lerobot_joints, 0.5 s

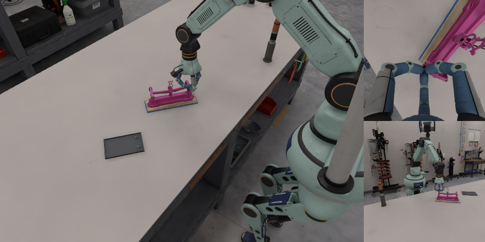R joints -3 38 92 3 46 37, 504 37 83, -8 4 -100, 80 -60 -9, 5, tips 0 -11 131, 10 5 131, -9 4 131. Torso joints 253. Base. Camera -11 782 836, 41 -55 -73, -80 -60 -1
{"j1.pos": -2.8, "j2.pos": 37.6, "j3.pos": 91.8, "j4.pos": 3.0, "j5.pos": 46.1, "j6.pos": 37.4, "grip.pos": 4, "thumb_x.pos": 0.0, "thumb_y.pos": -11.3, "thumb_z.pos": 130.9, "index_x.pos": 9.7, "index_y.pos": 4.6, "index_z.pos": 130.9, "middle_x.pos": -8.8, "middle_y.pos": 4.4, "middle_z.pos": 131.0, "t1.pos": 253.0, "forward.pos": 0.0, "left.pos": 0.0, "turn_left.pos": 0.0}

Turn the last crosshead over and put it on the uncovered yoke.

{"j1.pos": -2.8, "j2.pos": 37.6, "j3.pos": 91.8, "j4.pos": 3.0, "j5.pos": 46.1, "j6.pos": 37.4, "grip.pos": 2, "thumb_x.pos": 0.0, "thumb_y.pos": -11.1, "thumb_z.pos": 130.4, "index_x.pos": 6.9, "index_y.pos": 4.7, "index_z.pos": 129.4, "middle_x.pos": -6.7, "middle_y.pos": 4.5, "middle_z.pos": 129.7, "t1.pos": 253.0, "forward.pos": 0.0, "left.pos": 0.1, "turn_left.pos": 0.0}
